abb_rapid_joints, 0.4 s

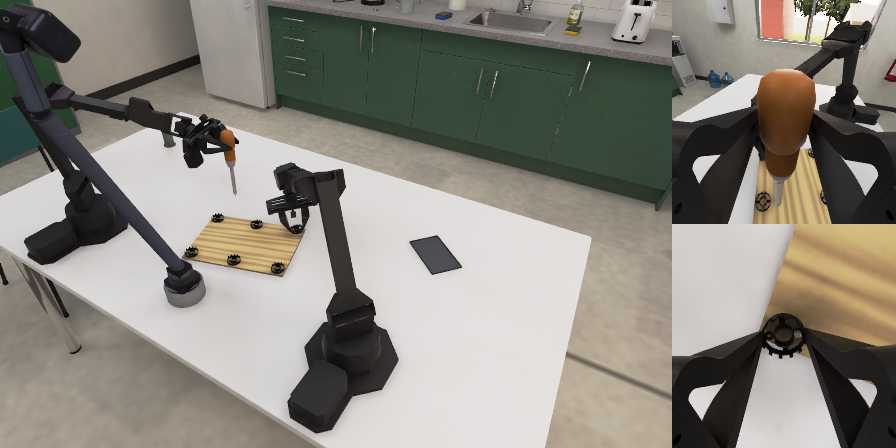R joints 53 32 82 -6 67 12, 367 -100 783, 7 -7 -100, -68 72 -10, 37. L joints 52 -9 117 105 27 69, 285 40 1063, 20 -96 -17, -98 -21 1, 37. Camera -491 -757 1633, 68 40 -62, 52 -86 0
T_ROB_R: MoveAbsJ [52.6,32.4,82.0,-6.0,66.7,11.6], vmax, fine, tool0;
T_ROB_R: g_MoveTo 37.4;
T_ROB_L: MoveAbsJ [51.7,-8.9,117.4,104.9,27.0,69.3], vmax, fine, tool0;
T_ROB_L: g_MoveTo 36.6;

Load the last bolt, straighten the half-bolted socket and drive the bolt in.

T_ROB_R: MoveAbsJ [53.2,32.4,82.0,-7.3,66.9,12.7], vmax, fine, tool0;
T_ROB_R: g_MoveTo 33.1;
T_ROB_L: g_MoveTo 31.6;
